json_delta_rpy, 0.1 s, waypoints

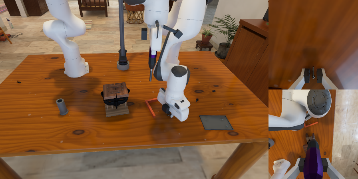R 502 130 385, 1 0 -100, 99 -10 1, 32. L 533 252 13, 0 0 -100, 88 47 0, 14. Camera 1118 3 669, -78 6 -63, 7 100 1

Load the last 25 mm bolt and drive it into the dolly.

{"right": {"position": {"x": 0.0, "y": 0.2, "z": 1.0}, "rotation": {"roll": 0.0, "pitch": 0.1, "yaw": 0.0}, "grip": 0.29}, "left": {"position": {"x": 0.1, "y": -0.1, "z": 0.4}, "rotation": {"roll": 0.2, "pitch": 0.2, "yaw": 0.2}, "grip": 0.08}}
